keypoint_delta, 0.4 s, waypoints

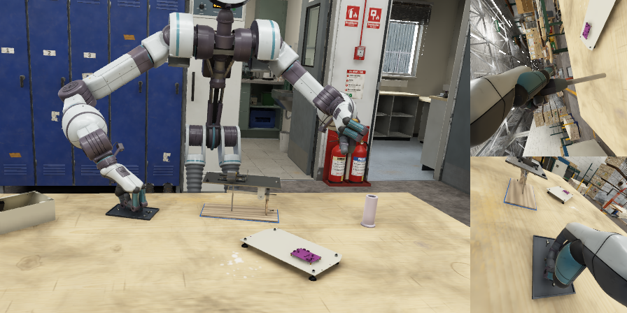R -305 531 1304, 7 99 10, 85 0 -53, 0, tips 25 49 133, 28 65 135, 9 54 83. L 441 236 1269, 77 40 -49, 50 10 86, 0, tips 84 -118 98, 31 -42 85, 8 -44 74. Base. Camera 532, 2 24 97, 100 -6 0

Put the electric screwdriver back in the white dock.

R500502500499499501499499501t499502499i501497498m500499500 L561516508505501511507501510t499500501i500499495m500496495
